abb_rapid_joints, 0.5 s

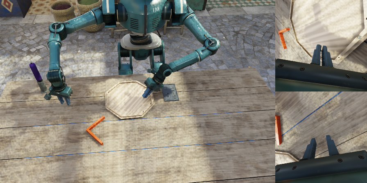R joints 83 66 -97 71 -88 77 26, 487 -493 112, 0 0 -100, -35 -94 0, 30. L joints 71 30 -100 102 -116 39 -85, 434 -25 61, 18 -56 -81, -22 78 -59, 6. Torso joints 396. Base. Camera 1289 -153 1064, -66 6 -75, 9 100 0
T_ROB_R: MoveAbsJ [82.5,65.5,-96.5,71.3,-88.5,76.6,26.0], vmax, fine, tool0;
T_ROB_R: g_MoveTo 29.7;
T_ROB_L: MoveAbsJ [70.5,30.2,-100.4,102.3,-115.7,38.6,-85.1], vmax, fine, tool0;
T_ROB_L: g_MoveTo 5.8;
Set_torso [396.3];
Set_base [0.0,0.0,0.0];

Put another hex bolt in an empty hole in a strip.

T_ROB_R: MoveAbsJ [81.9,65.3,-96.6,70.9,-88.4,75.8,25.8], vmax, fine, tool0;
T_ROB_L: MoveAbsJ [79.0,6.3,-107.8,82.7,-119.6,42.0,-109.8], vmax, fine, tool0;
T_ROB_L: g_MoveTo 0.0;
Set_torso [401.7];
Set_base [0.0,0.2,0.0];
